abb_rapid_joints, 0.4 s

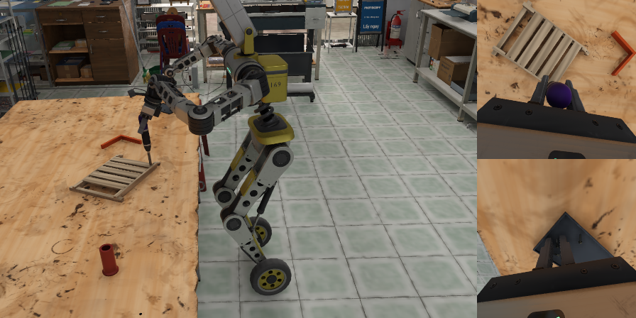R joints 64 87 -89 91 -92 64 89, 341 -522 775, 0 0 -100, 100 8 0, 14. L joints 77 39 -71 110 62 -89 54, 496 125 951, 42 -7 -90, -20 -98 -2, 32. Torso joints 370. Base. Camera 433 1784 1664, -17 -87 -47, -98 20 -2
T_ROB_R: MoveAbsJ [63.6,87.1,-89.3,90.6,-91.9,64.4,89.5], vmax, fine, tool0;
T_ROB_R: g_MoveTo 14.3;
T_ROB_L: MoveAbsJ [77.0,39.2,-71.1,110.2,62.4,-89.4,54.2], vmax, fine, tool0;
T_ROB_L: g_MoveTo 31.7;
Set_torso [370.4];
Set_base [0.0,0.0,0.0];

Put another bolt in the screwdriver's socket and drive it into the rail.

T_ROB_R: MoveAbsJ [63.6,86.8,-89.3,90.3,-91.9,64.4,89.5], vmax, fine, tool0;
T_ROB_R: g_MoveTo 8.4;
T_ROB_L: MoveAbsJ [76.3,39.5,-71.4,110.5,61.3,-88.2,54.4], vmax, fine, tool0;
T_ROB_L: g_MoveTo 0.3;
